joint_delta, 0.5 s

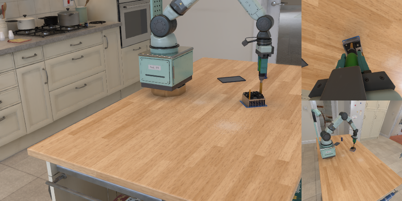R joints -9 43 -2 97 2 40 -26, 509 35 174, 0 0 -100, 53 -85 0, 35. Camera 955 -1665 642, -51 79 -34, 85 53 -4

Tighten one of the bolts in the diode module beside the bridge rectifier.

R500506500502500492501490
